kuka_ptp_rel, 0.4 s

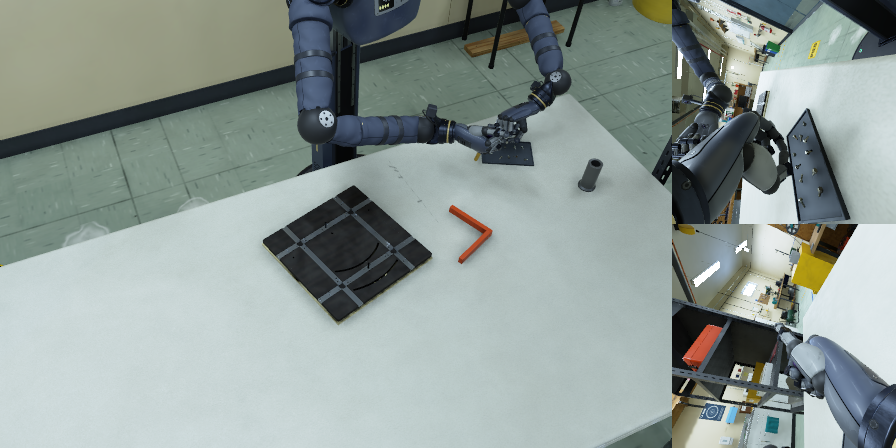R joints 54 34 -99 102 115 48 55, 541 29 243, 30 91 30, 95 -24 -22, 0, tips 66 95 80, 22 37 71, 5 31 63, -11 30 62, -29 43 73. L joints 35 46 -59 81 -63 63 48, 468 160 35, 33 -45 -83, 62 77 -17, 0, tips 18 -40 106, 19 -53 108, 7 -43 68, -10 -41 60, -21 -40 55. Torso joints 739. Base. Camera 1246 -1119 1369, -49 41 -77, 64 77 0

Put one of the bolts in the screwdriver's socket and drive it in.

R: PTP_REL {A1 -1.22, A2 -14.70, A3 2.18, A4 -13.34, A5 4.67, A6 -1.56, A7 3.32}
L: PTP_REL {A1 -8.88, A2 1.74, A3 6.58, A4 1.85, A5 4.98, A6 -5.56, A7 -19.18}
L: GRIP(0.2)
